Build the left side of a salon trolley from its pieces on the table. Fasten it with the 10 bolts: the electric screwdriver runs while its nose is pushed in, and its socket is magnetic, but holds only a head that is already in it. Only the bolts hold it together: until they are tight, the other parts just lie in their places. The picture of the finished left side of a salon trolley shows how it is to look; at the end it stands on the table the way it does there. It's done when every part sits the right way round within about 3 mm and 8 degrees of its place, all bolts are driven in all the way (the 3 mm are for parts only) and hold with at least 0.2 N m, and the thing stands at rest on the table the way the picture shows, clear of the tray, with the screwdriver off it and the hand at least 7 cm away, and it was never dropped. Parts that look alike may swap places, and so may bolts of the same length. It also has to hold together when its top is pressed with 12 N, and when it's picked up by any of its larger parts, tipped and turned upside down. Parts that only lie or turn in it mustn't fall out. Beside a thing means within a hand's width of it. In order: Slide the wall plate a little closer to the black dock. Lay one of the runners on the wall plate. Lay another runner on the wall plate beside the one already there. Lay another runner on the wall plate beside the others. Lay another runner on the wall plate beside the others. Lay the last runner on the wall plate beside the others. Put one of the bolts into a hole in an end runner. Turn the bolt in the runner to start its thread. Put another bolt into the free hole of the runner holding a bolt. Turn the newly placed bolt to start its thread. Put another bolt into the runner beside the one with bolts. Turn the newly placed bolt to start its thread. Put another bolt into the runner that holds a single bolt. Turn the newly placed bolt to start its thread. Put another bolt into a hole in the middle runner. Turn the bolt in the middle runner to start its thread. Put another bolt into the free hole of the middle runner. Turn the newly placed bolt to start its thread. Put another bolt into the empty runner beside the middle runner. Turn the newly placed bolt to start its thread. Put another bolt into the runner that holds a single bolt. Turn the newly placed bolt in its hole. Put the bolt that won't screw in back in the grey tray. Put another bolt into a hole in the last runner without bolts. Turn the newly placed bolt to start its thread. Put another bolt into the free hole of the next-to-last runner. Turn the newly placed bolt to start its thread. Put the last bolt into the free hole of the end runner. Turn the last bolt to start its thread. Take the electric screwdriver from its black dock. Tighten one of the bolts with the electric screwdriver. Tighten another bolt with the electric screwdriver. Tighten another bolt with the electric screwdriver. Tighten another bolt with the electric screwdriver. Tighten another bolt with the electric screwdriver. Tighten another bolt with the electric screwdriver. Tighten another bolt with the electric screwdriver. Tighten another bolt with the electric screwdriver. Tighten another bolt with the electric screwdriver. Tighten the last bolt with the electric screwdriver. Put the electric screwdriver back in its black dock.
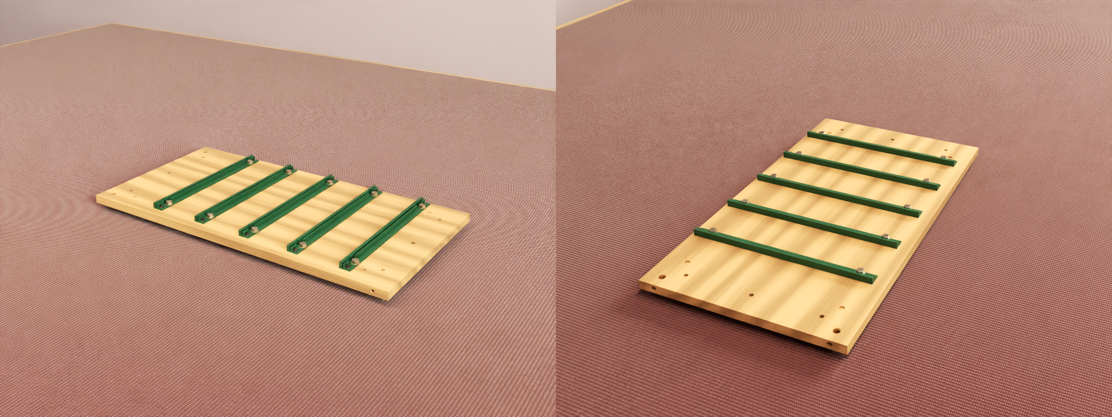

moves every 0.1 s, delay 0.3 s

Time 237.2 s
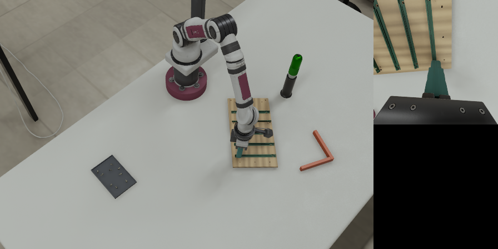C557 R551830434500600499504499400000

R500501500500444500500
R500502500500461500500
R500502500
R500502500500514500500
R500502500500538500500
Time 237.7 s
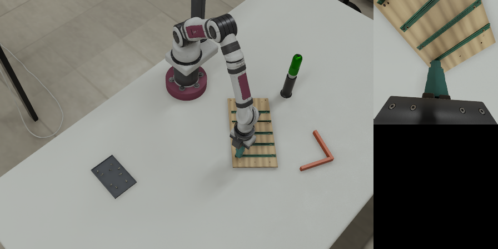C557 R550830434500600499583499445000

R500502500500552500500
R500502501501557500500
R500502501500559500500
R500502501500559500500
R500502500500559500500
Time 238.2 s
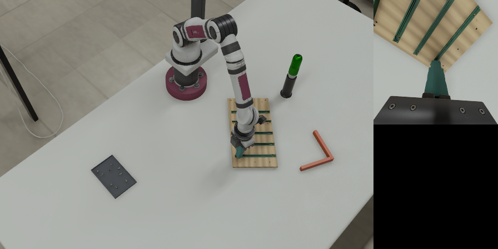C557 R551830434500600499536499407000

R500502500500559500500
R500502500500558500500
R500502501500556500500
R500501501500539500500
R500499501500517500500
